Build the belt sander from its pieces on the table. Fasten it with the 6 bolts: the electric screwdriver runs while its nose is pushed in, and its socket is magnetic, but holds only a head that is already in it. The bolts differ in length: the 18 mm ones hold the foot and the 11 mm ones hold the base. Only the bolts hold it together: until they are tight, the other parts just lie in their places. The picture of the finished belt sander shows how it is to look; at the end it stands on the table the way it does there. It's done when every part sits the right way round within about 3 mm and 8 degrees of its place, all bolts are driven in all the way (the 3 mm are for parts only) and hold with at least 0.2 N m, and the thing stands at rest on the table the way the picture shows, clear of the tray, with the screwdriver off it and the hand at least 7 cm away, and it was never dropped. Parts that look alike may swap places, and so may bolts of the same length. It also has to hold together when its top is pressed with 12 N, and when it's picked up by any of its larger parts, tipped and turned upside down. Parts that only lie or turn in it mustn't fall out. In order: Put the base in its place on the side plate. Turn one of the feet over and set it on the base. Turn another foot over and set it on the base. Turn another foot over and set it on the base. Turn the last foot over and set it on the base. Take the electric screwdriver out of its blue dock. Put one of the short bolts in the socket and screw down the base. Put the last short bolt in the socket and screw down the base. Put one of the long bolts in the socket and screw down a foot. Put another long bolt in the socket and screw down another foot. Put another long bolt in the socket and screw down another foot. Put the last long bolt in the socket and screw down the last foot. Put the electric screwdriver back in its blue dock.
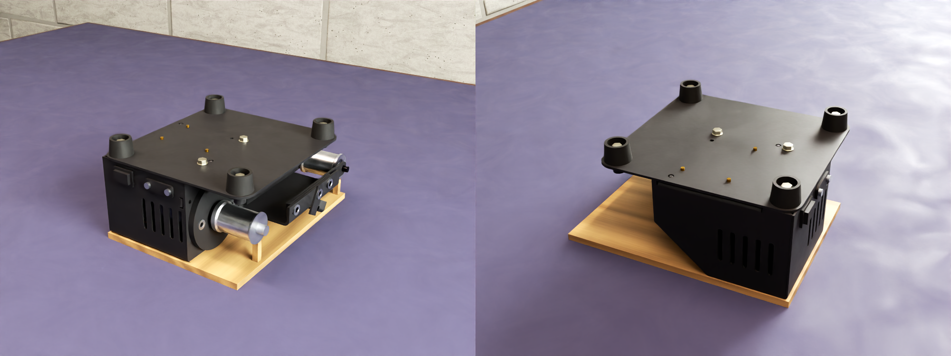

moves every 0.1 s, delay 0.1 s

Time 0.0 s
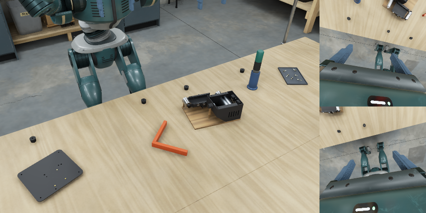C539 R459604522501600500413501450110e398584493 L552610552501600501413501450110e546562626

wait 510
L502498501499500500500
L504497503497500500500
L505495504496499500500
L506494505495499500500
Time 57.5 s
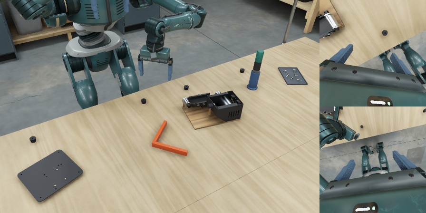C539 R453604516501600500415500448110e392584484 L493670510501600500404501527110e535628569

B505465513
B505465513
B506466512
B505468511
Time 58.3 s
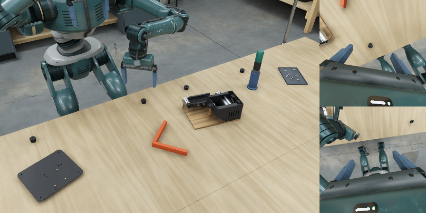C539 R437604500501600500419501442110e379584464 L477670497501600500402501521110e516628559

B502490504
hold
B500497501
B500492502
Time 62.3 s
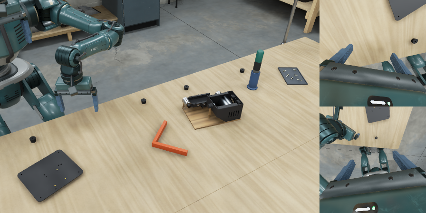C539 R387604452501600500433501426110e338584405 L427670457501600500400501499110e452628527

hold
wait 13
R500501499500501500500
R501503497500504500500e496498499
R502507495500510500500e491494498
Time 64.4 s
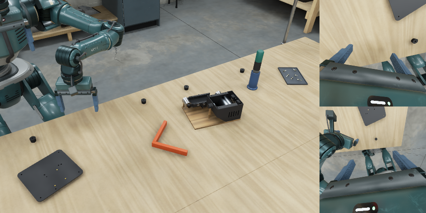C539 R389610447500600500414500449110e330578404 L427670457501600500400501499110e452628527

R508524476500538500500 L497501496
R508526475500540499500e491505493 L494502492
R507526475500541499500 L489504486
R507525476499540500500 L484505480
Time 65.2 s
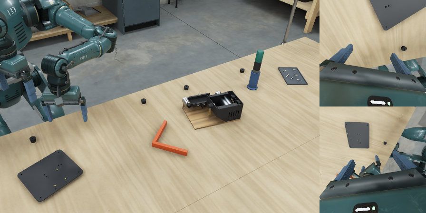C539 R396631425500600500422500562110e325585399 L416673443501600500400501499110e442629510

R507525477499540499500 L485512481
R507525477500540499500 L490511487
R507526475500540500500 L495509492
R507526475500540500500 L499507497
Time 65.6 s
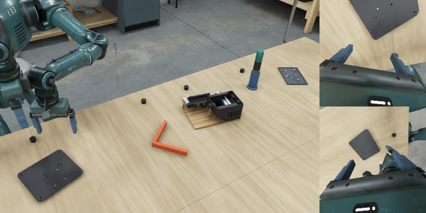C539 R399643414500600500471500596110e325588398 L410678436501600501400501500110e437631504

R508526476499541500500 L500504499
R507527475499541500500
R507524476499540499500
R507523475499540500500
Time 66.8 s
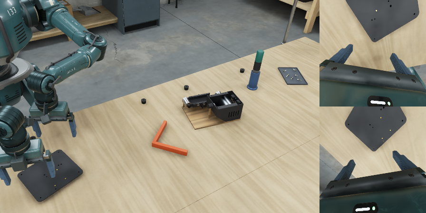C539 R407673380499600501599501513110e337604399 L410680435501600500400501500110e437632504

R503512492499509499500
R501507496500504500500
R500503499
R500501500
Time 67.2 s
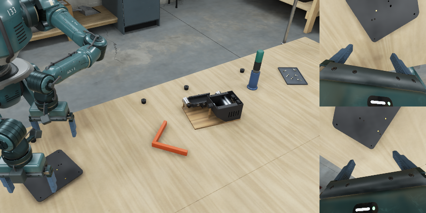C539 R408678378499600501600501500110e339607400 L410680435501600500400501500110e437632504

hold
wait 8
R500502500 L500501500
R500504500500500500476 L500504500500500500476
R500508500 L500508500
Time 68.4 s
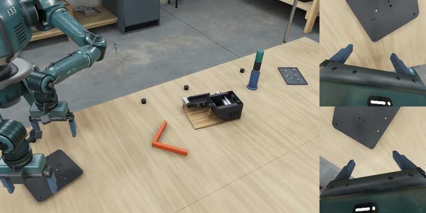C539 R408678378499600501600501501110e339607400 L410680435501600500400501500110e437632505

R499511500500500500460 L500511500500500500460
R499514500500500500466 L500514499499500500464
R499515500500499500460 L499516499499500500460
R500516500500499499460 L499517499500499500460
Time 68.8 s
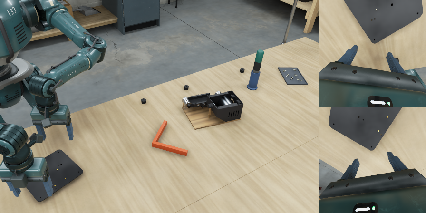C539 R408683378499600501600501501075e339610400 L410685435501600499400501500076e436635505

R500516500499500499460 L498517499500499500460
R500517500 L498516499500500500468
R500516500 L499516500
R500514500 L500514500
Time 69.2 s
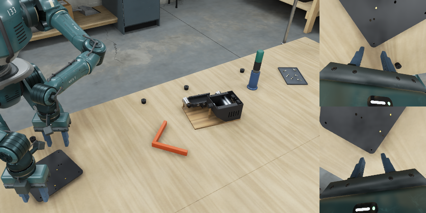C539 R408690378500600500600500501039e340614400 L409692435501600500400501499040e435638505

R499511500 L501511500
R500507500 L501507500e501500500
R500505500 L500505500
R500503500
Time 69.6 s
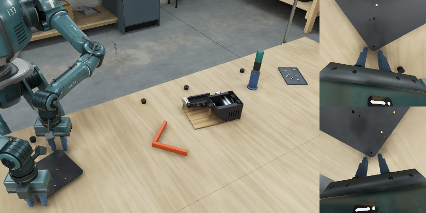C539 R408695378500600500600500501030e340616401 L409697435501600500400501499031e435639505

hold
hold
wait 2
R500499501 L501500499
R500500504 L501500496
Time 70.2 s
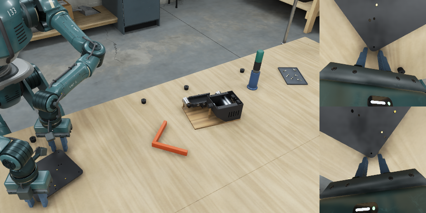C539 R408695378500600500600500501030e340616400 L409697435501600500400501499031e435639505

R500500506 L500499493
R500500507 L499499493
R500500508 L499500493
R501500510 L499500491499500500497
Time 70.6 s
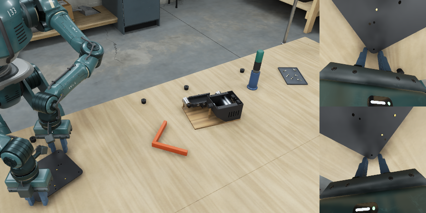C539 R407695379500600498600500500030e339615400 L409697433501600501400501499032e433639503

R502500511 L499500490498500500507
R502500512
R502501513 L499500489
hold
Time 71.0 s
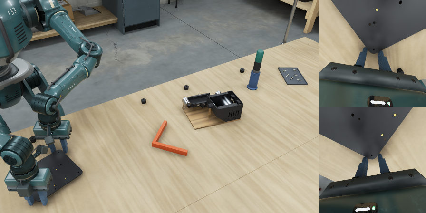C539 R407695379500600497600500499030e339615400 L409697433501600503400501499032e432638502

hold
hold
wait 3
Re501506501 Le491516501
hold
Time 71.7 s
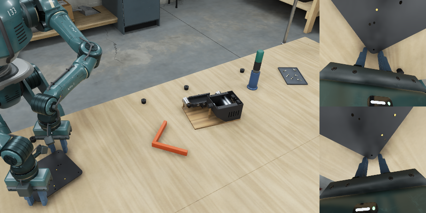C539 R407695379500600496600500499030e339615400 L409697433501600503400501499032e431641502

R503501514
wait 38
R502500514 L499498490
R502497514 L499496490
R503493515 L500491491
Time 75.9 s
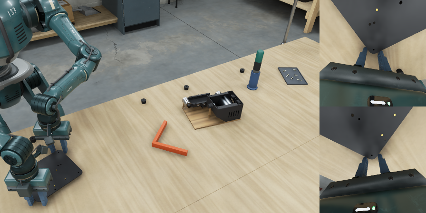C539 R407695379500600497600500499031e338615400 L409697433501600503400501499032e430642503

R506487517504498500500 L503483494496501500500
R507481521504500500500 L506476497
R509476525504501500500 L509471501496502500500
R511473528505502500500 L512468505496503500500
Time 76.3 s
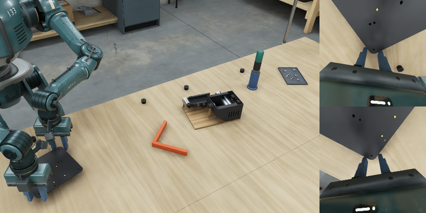C539 R408688381500600496600500498032e338611399 L411691434501600503400501501032e434640505

R514472532505503500497 L517467510496504500500
R516471534504503500500 L520468514496505501500
R517471534504504500500 L521468516496505501500
R517472533504504500500 L521470518496505500500
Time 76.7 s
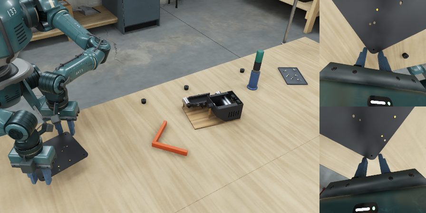C539 R413676389500600497600500492032e341604401 L420679442501600503400501507032e442635512

R517475533503503499500 L521474519497505500500
R516480531502503499500 L520478519498505500500
R516485527 L517484517
R514491522503501500500 L514490514498502501500
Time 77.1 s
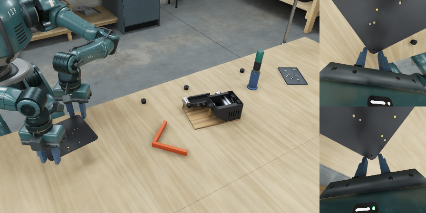C539 R419667399500600498599500486032e346600405 L429669452502600501401502514032e449632522

R511495517 L509494510
R507497513 L505496505499501500509
R504498509 L502498501
hold
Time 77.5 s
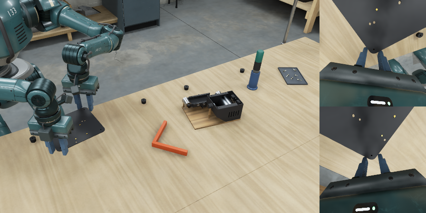C539 R423666403499600499599500485031e349600407 L433667456501600501401501515031e451632526

hold
hold
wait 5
Re498514496 Le491519496
R502498507 L498498496
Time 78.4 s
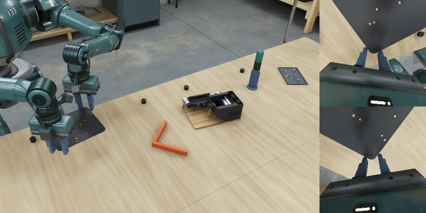C539 R423666404500600499599500485031e349602406 L433667457502600501401501515031e449635525

R502500508 L497499493
R503499511 L498498492
R502499513502500499500 L498498491
R503498513 L497497491
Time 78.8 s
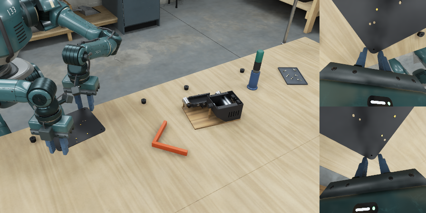C539 R423666404499600498599500484031e348603405 L433668456502600503401501515032e448636524

L496497491496500500507
hold
hold
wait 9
B501502499
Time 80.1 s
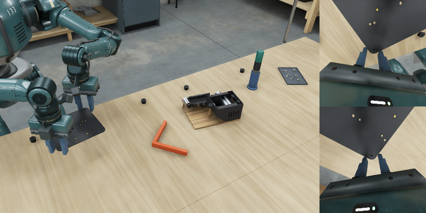C539 R422666403499600497599500484031e348603405 L433668456502600503401501515032e448636524

B502507498
B503512497
B504517496
B506521495
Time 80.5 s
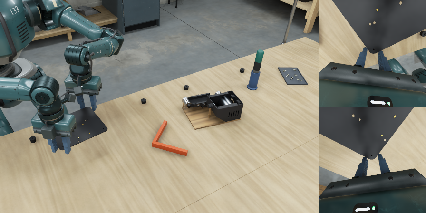C539 R425666405499600497598500483031e351603408 L437668458502600503401502516032e452636525

B507525493
B508529492
B509532491
B510534491
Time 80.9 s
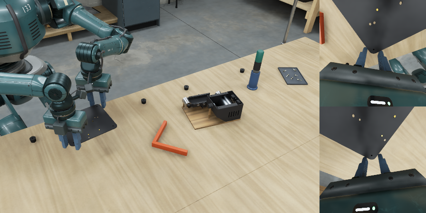C539 R433666410499600497598500480031e359603414 L446668462502600503402502518032e463636529

B510535491
R504499513 B510536490
B510537490
B511537490
